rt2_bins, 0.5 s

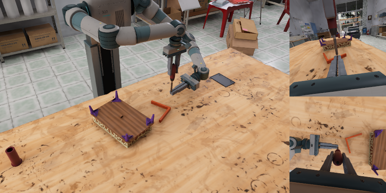R 604 117 977, -1 0 -100, -1 -100 0, 35. L 604 128 825, 0 -98 -19, -100 -1 1, 4. Base. Camera 1458 -644 1684, -66 44 -62, 55 83 0

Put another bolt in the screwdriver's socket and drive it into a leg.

0 128 128 145 128 128 128 255 128 133 128 128 128 128 241 128 128 128
